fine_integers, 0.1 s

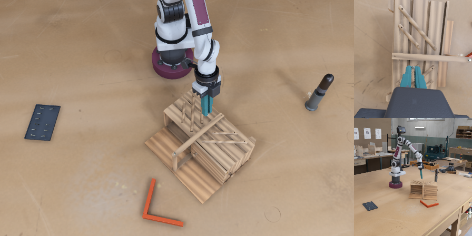R 352 71 181, 19 4 -98, 55 -83 7, 6. Camera 879 -82 1090, -49 5 -87, 13 99 -1
35223,7122,18127,29785,8995,3006,617

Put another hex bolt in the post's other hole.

34256,11031,17556,30479,8467,4043,383
